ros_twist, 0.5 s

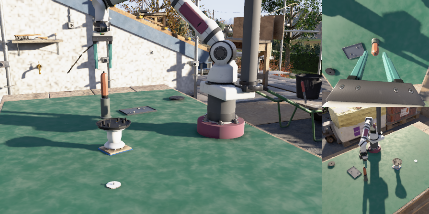R 360 -333 224, 0 -1 -100, 98 -21 1, 44. Camera 615 1044 391, -33 -91 -24, -94 34 -1

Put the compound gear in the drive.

twist: {linear: {x: 0.033, y: 0.191, z: 0.038}, angular: {x: -0.01, y: 0.01, z: 0.19}}
gripper: {position: 0.018}
